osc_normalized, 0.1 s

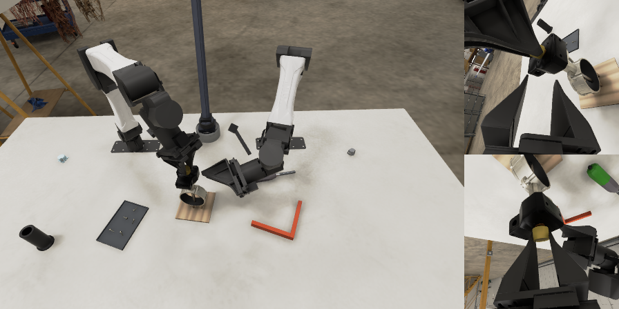R 347 -16 206, 28 43 -86, -80 60 3, 21. L 351 42 188, 27 -93 -27, -45 12 -88, 39. Camera 752 130 717, -66 -3 -75, -1 100 -3

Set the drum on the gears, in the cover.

[0.000, -0.001, -0.006, 0.000, 0.000, 0.000, 0.56, 0.000, 0.000, 0.000, 0.000, 0.000, 0.000, -0.03]
